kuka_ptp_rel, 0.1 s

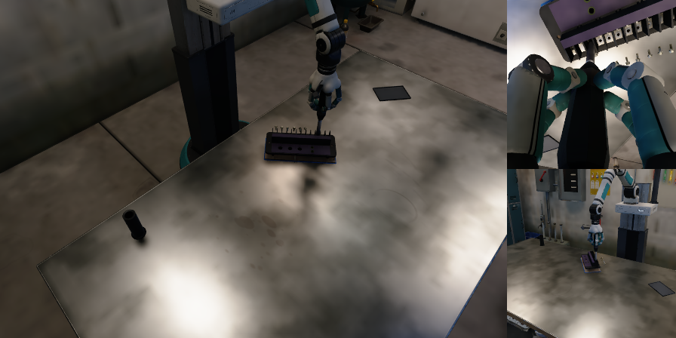R joints 8 47 95 4 36 -154, 624 -64 201, 2 3 -100, -81 59 0, 26, tips 0 -22 143, 17 -5 144, 8 17 143, -16 16 144, -23 -9 144. Torso joints 832. Base. Camera 1103 -917 973, -45 47 -76, 73 69 -1

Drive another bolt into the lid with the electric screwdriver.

PTP_REL {A1 0.02, A2 0.08, A3 0.08, A4 0.01, A5 -0.16, A6 -0.04}
GRIP(11.5)
